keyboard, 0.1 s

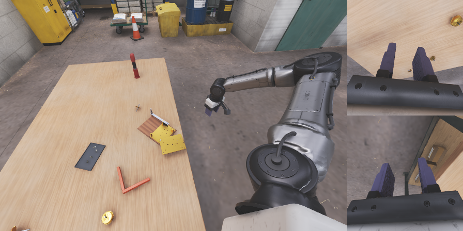R 223 594 533, 0 100 0, -82 0 -58, 44. L -369 430 -172, 0 100 0, 41 0 91, 32. Base. Head -64 50. Camera 723, 0 77 64, 100 0 0

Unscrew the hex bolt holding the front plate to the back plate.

B 0 0 -3.4
